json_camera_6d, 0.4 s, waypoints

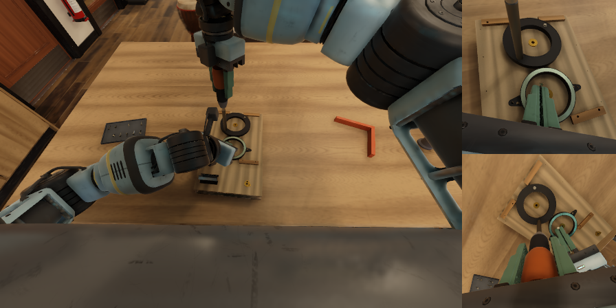R -23 -171 431, 3 59 80, 72 55 -43, 36. L -12 -26 510, 34 -11 93, 86 43 -27, 2. Base. Camera 473, 0 -51 -86
{"right": {"position": [-0.023, -0.171, 0.431], "rotation": [0.697, -0.590, 0.408, 0.717, 0.547, -0.433], "gripper": 0.036}, "left": {"position": [-0.012, -0.026, 0.510], "rotation": [0.375, -0.896, -0.238, 0.862, 0.431, -0.265], "gripper": 0.002}, "base": [0.000, 0.000, 0.000]}

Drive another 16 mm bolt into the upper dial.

{"right": {"position": [-0.029, -0.170, 0.430], "rotation": [0.298, -0.794, 0.530, 0.952, 0.202, -0.232], "gripper": 0.000}, "left": {"position": [-0.015, -0.019, 0.524], "rotation": [0.379, -0.901, -0.211, 0.867, 0.426, -0.259], "gripper": 0.000}, "base": [0.000, 0.000, 0.000]}
